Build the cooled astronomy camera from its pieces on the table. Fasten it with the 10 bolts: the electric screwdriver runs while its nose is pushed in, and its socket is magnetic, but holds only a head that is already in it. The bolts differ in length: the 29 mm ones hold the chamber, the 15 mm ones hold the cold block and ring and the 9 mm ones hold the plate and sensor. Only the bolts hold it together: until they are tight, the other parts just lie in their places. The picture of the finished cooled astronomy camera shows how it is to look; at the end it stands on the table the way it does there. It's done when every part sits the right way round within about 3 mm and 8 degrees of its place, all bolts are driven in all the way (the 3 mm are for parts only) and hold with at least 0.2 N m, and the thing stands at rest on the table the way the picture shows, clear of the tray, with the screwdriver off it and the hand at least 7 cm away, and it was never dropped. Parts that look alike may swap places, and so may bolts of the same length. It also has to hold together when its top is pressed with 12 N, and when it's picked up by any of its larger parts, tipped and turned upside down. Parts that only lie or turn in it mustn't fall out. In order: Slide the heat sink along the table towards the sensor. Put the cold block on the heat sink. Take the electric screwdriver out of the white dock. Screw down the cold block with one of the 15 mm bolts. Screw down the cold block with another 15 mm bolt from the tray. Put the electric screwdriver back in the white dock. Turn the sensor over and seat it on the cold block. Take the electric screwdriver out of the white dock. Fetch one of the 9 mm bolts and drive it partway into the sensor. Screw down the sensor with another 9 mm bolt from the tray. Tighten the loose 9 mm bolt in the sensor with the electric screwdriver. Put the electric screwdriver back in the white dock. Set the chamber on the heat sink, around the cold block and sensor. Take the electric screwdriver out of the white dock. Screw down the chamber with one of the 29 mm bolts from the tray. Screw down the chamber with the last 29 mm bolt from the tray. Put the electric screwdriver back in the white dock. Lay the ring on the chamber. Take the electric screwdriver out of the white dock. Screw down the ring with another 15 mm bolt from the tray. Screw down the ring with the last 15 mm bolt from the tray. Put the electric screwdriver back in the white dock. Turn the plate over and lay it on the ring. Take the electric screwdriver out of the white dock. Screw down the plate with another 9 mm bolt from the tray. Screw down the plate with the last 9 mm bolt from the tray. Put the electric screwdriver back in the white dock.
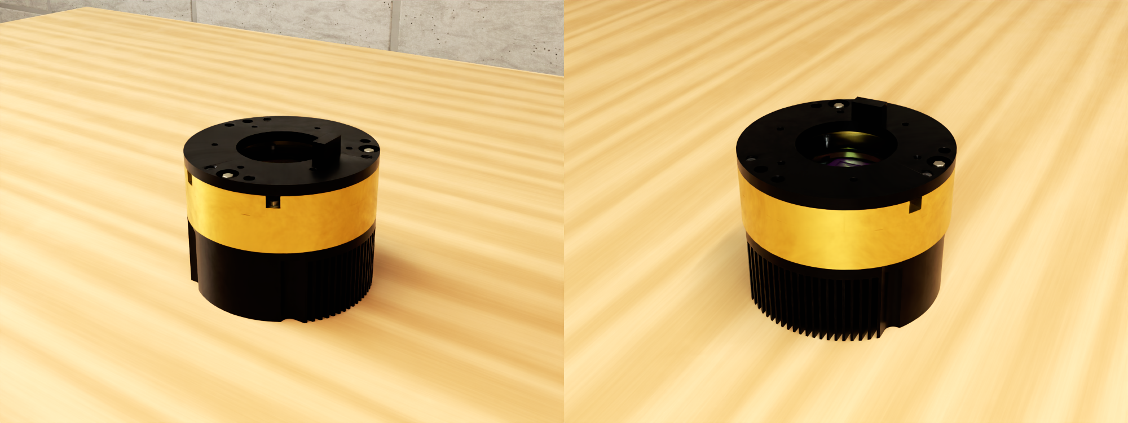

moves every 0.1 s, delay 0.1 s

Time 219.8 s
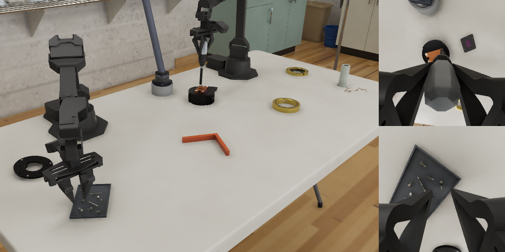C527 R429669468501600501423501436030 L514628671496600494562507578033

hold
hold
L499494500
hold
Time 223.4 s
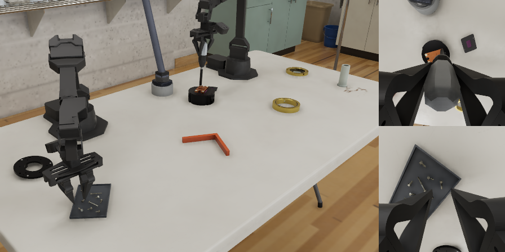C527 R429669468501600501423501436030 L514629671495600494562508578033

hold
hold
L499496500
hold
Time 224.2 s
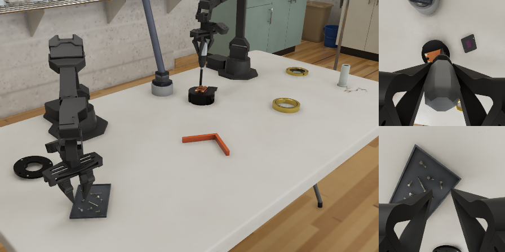C527 R429669468501600501423501436030 L514629671495600494562508578033

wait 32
L498489500
L498480499497500502500
L499471499497500503500
L499466499497499503500
L501466495497497505500
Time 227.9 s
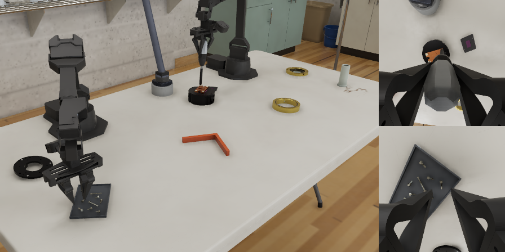C527 R429669468501600501423501436030 L514626671495600494562508578033

L504469488497493507500
L509474476496487511500
L516480463495480515500
L524487452494474519500
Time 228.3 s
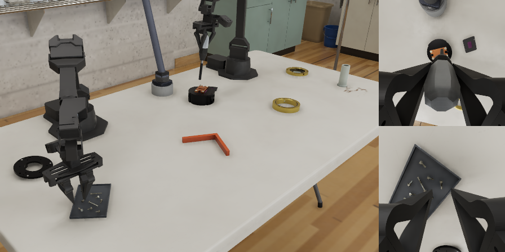C527 R429669468501600501423501436030 L515620668489599492555512583033

L533492445493470522500
L540493444492468523500
L544492446492468522500
L546492451492469521500
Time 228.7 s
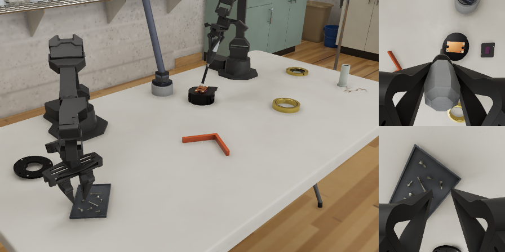C527 R429669468501600501423501436030 L525619652472594481523526594033

L546491455492471519500
L545490460492473517500
L542488465493476515500
L536488473493480513500
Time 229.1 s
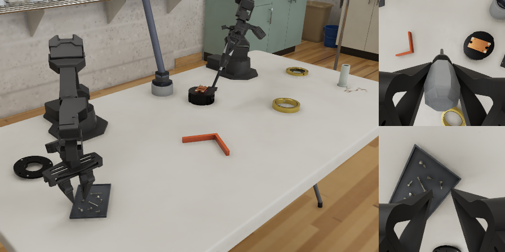C527 R429669468501600501423501436030 L539618638463586464488534593033

L528489481494485510500
L518490488495490507500
L510492493497494504500
hold
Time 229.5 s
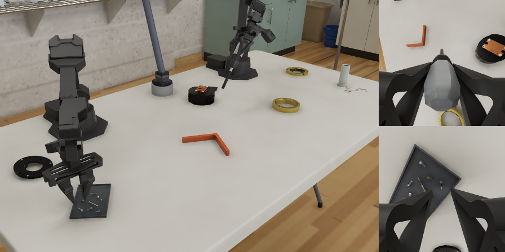C527 R429669468501600501423501436030 L548617633462581455471536589033

L501493498
hold
hold
hold
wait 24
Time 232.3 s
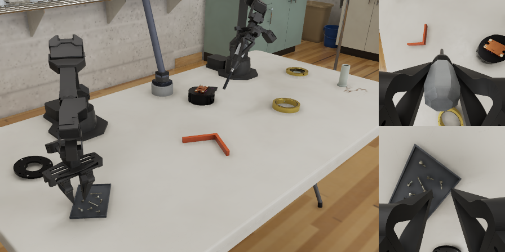C527 R429669468501600501423501436030 L549617632462581455470535589033

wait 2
R500497498498501499480
R500504498
R500510498498502499500
R500512498
R500510499
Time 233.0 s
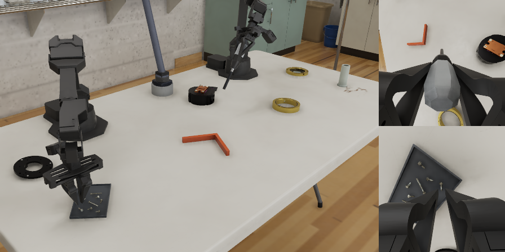C527 R429671468501600500423501437010 L549617632462581455470535589033

R500504499499501499500
hold
R500498498
hold
hold
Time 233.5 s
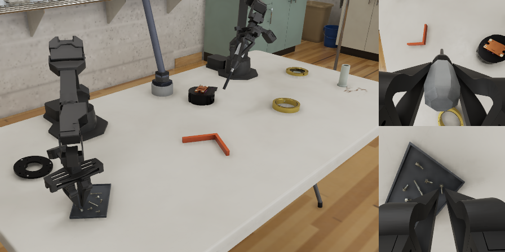C527 R430674468501600500422501437010 L549617632462581455470535589033

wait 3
R500497498
R500500498
R500502498
R500505498
